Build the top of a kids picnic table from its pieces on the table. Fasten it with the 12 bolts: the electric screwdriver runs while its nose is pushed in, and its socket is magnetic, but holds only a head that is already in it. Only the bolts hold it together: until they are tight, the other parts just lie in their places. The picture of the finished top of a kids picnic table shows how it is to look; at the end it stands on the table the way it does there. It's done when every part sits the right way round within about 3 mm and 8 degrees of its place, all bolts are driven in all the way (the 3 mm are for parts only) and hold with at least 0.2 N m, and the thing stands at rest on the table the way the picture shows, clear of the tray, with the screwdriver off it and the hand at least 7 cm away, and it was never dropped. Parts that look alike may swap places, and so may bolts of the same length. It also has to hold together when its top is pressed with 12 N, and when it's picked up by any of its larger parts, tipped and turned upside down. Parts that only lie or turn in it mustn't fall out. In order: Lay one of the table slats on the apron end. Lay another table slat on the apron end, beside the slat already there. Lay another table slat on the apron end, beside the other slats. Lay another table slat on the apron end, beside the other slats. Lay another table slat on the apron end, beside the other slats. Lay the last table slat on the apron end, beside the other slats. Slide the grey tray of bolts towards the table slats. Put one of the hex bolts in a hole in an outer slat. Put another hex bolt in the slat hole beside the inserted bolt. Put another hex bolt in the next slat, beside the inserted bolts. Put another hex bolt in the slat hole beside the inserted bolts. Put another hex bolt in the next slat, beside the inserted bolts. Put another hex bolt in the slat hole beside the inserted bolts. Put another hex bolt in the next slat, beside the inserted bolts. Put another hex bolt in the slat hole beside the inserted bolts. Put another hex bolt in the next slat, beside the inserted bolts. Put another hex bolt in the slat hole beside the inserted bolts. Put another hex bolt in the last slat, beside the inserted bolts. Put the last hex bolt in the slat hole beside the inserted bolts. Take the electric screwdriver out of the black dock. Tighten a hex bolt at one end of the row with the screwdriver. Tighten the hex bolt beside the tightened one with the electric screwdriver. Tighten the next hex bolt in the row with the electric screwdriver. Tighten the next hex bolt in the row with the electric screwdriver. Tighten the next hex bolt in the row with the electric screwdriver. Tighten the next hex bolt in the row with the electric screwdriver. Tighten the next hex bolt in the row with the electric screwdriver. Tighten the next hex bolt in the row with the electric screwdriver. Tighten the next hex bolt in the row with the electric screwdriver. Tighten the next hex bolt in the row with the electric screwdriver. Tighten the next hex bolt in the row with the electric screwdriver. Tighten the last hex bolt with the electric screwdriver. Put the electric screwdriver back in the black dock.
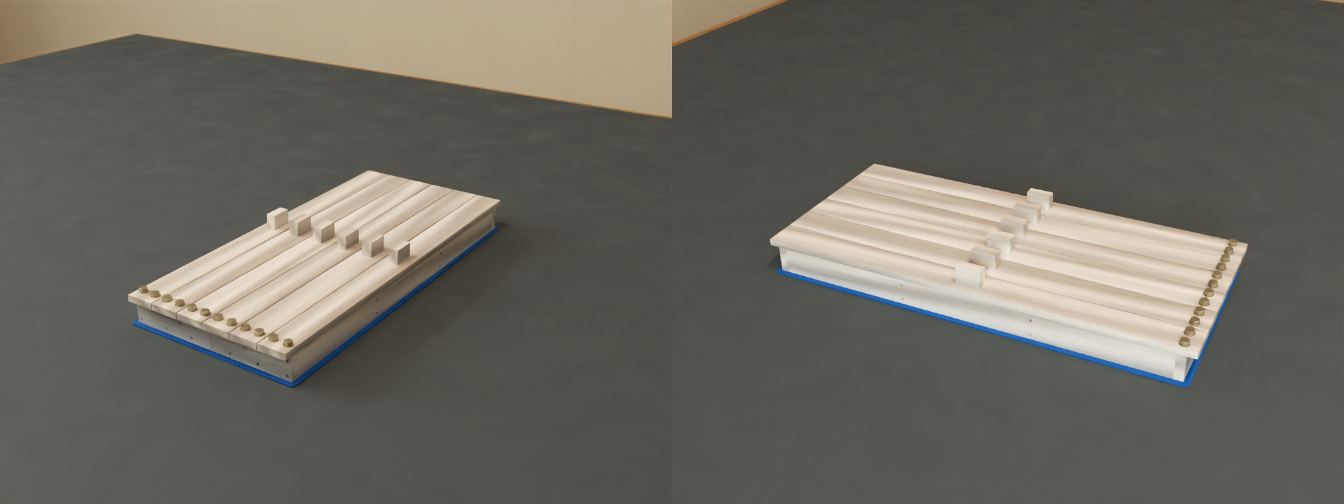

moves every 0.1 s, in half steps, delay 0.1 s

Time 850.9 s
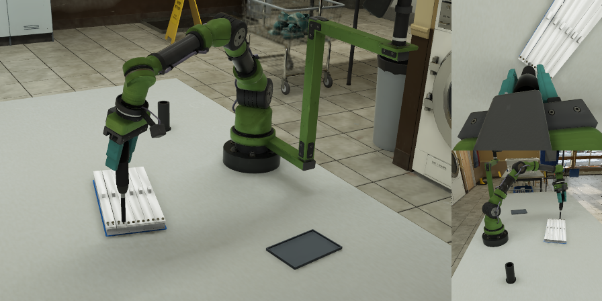C523 R440649572475596515550499587036e500585626

hold
hold
hold
hold
hold
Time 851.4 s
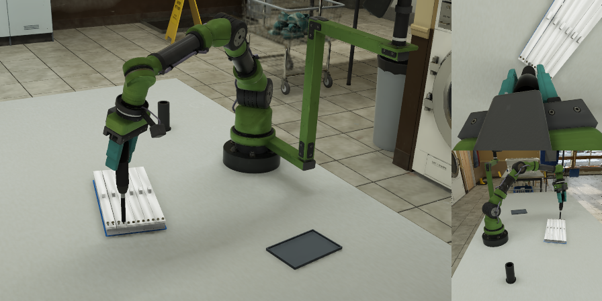C523 R440649572475596515550499587036e500585626

hold
hold
hold
hold
hold
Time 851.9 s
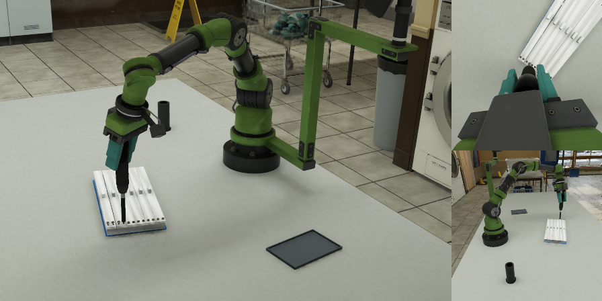C523 R440649572475596515550499587036e500585626

hold
hold
hold
hold
hold
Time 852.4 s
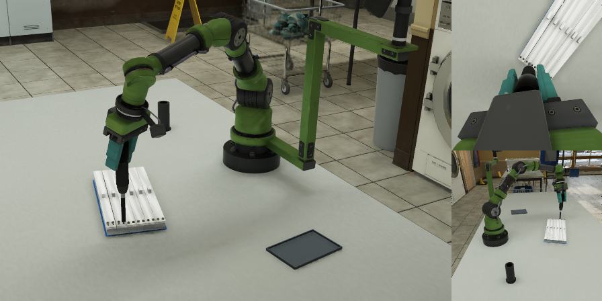C523 R440649572475596515550499587036e500585626

hold
hold
hold
hold
hold
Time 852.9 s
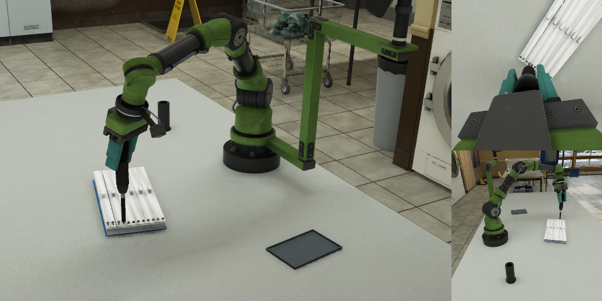C523 R440649572475596515550499587036e500585626

hold
hold
hold
hold
hold
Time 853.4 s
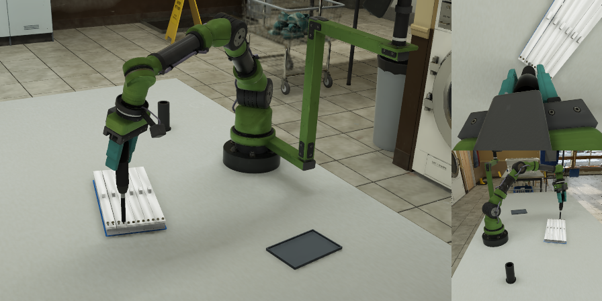C523 R440649572475596515550499587036e500585626

hold
hold
hold
hold
hold
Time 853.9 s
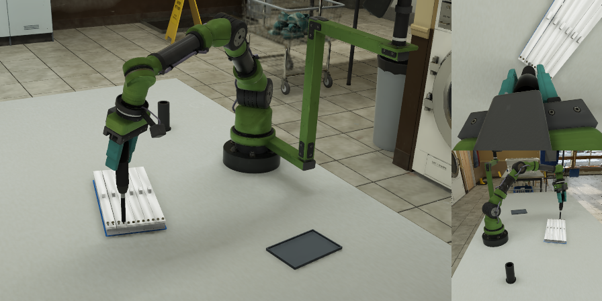C523 R440649572475596515550499587036e500585626

hold
hold
hold
hold
hold
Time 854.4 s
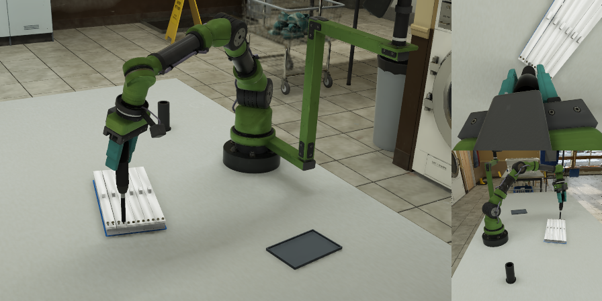C523 R440649572475596515550499587036e500585626

hold
hold
hold
hold
hold
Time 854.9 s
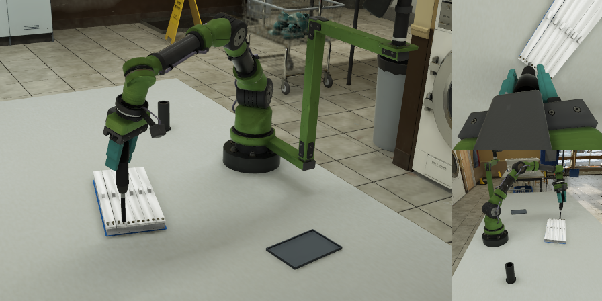C523 R440649572475596515550499587036e500585626

hold
hold
hold
hold
hold
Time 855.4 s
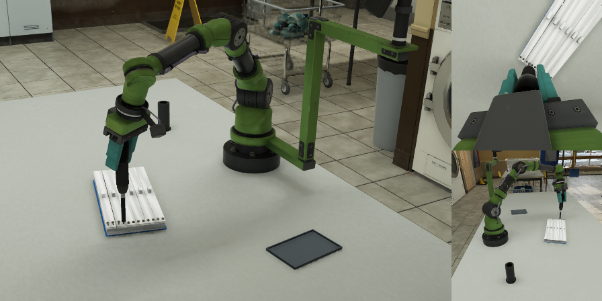C523 R440649572475596515550499587036e500585626

hold
hold
hold
R498500499
R498502499
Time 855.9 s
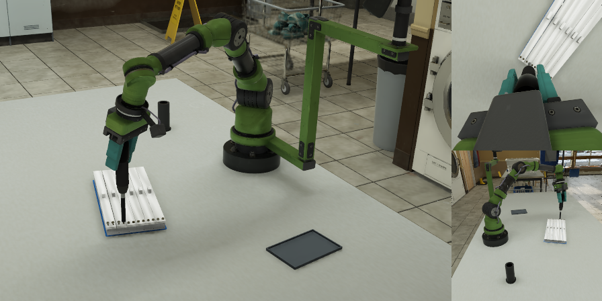C523 R440649572475596515550499587036e500585626

R500504500
R502506501
R502508501
R501510503
hold
